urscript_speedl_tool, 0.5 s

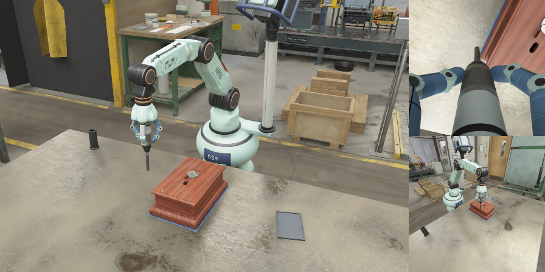R -203 625 1187, 0 100 1, 85 1 -53, 29, tips 0 -23 145, 22 13 145, -16 10 143. Base. Camera 907, 1 45 89, 100 -2 0

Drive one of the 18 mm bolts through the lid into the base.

speedl(in_tool([-0.064, 0.159, 0.007, 0.01, 0.00, -0.25]), a=5)
rq_move(229)
set_thumb([0.000, 0.000, 0.000])
set_index([0.000, 0.000, 0.000])
set_middle([0.000, 0.000, 0.000])
set_base([0.000, 0.000, 0.000])
